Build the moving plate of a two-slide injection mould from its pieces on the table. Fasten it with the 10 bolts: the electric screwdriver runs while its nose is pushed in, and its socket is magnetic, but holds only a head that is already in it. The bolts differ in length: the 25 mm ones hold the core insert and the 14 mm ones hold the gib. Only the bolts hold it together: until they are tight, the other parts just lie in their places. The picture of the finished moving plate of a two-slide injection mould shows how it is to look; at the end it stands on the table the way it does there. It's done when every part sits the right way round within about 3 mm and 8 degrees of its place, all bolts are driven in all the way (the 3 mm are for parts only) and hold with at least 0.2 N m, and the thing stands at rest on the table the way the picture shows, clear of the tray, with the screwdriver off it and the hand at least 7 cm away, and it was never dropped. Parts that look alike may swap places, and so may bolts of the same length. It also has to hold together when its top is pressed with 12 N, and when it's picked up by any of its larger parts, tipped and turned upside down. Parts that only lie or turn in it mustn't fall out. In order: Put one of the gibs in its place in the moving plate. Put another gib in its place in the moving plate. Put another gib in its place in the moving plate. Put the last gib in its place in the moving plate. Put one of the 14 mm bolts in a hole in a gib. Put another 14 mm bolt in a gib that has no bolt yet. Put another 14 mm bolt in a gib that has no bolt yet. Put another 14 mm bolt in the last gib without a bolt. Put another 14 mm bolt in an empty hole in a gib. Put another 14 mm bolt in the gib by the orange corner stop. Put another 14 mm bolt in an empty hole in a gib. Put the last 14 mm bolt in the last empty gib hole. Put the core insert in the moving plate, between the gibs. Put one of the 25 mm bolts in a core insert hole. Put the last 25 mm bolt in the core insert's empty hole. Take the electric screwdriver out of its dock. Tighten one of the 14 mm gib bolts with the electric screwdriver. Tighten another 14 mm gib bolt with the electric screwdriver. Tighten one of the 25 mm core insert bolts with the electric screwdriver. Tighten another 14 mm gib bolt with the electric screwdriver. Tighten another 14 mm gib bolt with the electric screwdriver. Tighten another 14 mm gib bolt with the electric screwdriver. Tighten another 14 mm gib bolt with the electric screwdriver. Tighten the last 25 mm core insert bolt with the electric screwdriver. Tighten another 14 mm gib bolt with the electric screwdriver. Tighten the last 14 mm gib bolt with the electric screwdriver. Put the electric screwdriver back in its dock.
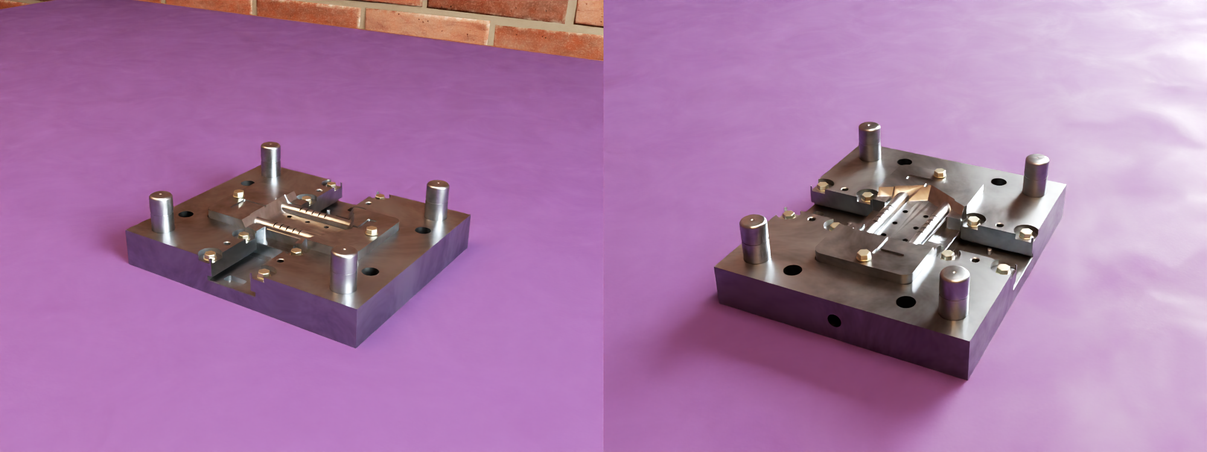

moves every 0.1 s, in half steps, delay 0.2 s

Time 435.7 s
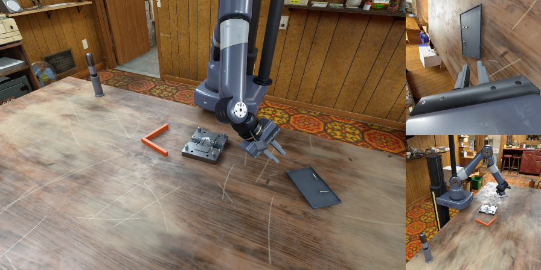C537 R562620381570571502438562452020e521505424

R531506481474472497497
R531506481476474499500
R533506482474474499500
R533508484474472497500
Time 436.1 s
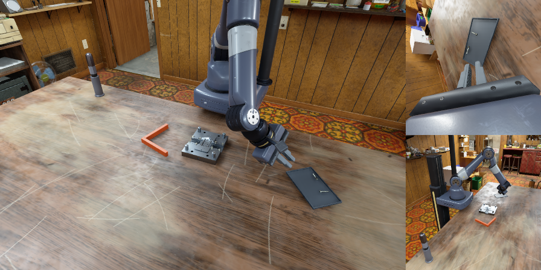C537 R570622377571570504452552429012e525509421

R533506482474472497500
R533508482474474497500
R535508482474474497500
R535508480474474497500
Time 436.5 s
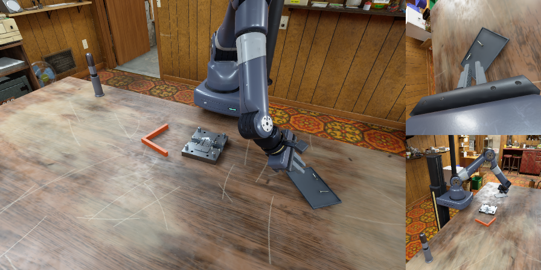C537 R577623373571570505470537412012e530513418

R533510480474474497500
R533512480474474495500
R533514482474474495500
R529516485476476497500
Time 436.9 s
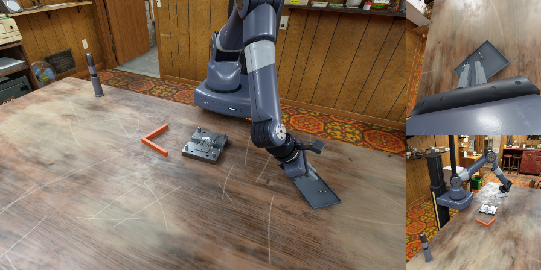C537 R585626368572569506490519402012e534517416

R524518489480480497500
R518522493486486499500
R510520494492492498500
R504514498
